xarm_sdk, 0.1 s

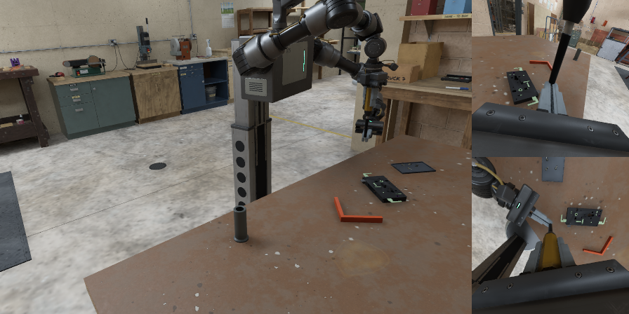R 466 10 309, 0 0 -100, 86 -50 0, 28. L 464 20 153, 17 -96 -22, -98 -17 0, 2. Base. Camera 857 -1283 624, -60 70 -39, 77 63 -5
right.set_servo_cartesian([465.8, 10.0, 309.5, 179.7, 0.1, 59.9])
right.set_gripper_position(216)
left.set_servo_cartesian([464.4, 19.6, 153.1, -179.6, -77.2, -80.4])
left.set_gripper_position(17)
base.move(0.0, 0.0, 0.0)

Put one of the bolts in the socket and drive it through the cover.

right.set_servo_cartesian([465.4, 10.1, 307.6, 179.8, 0.0, 59.9])
right.set_gripper_position(0)
left.set_servo_cartesian([464.7, 19.7, 150.7, -179.5, -77.6, -80.6])
left.set_gripper_position(0)
